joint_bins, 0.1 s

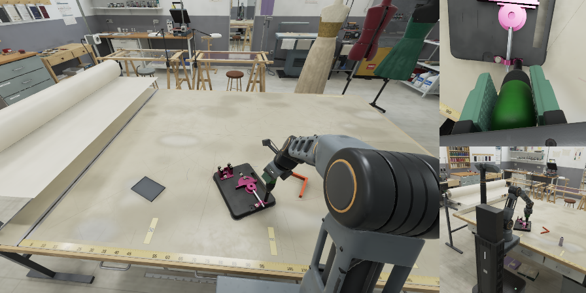R joints 4 14 114 21 40 118, 500 16 966, 24 22 -95, 68 -73 0, 36. Torso joints 465. Base. Camera 24 174 1502, 76 7 -64, 9 -100 0

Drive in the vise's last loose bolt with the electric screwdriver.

128 128 128 128 128 128 74 128 128 128 128
